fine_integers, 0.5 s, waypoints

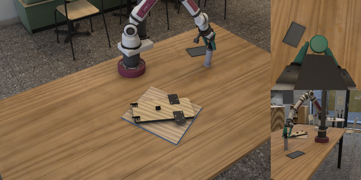R 220 422 137, -2 50 -86, 100 4 0, 51. Camera 1183 -754 1045, -63 42 -65, 55 83 0
22049,42198,13714,-18833,-19569,-5071,5100

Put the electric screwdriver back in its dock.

22075,41616,13856,-18836,-19574,-5092,5458
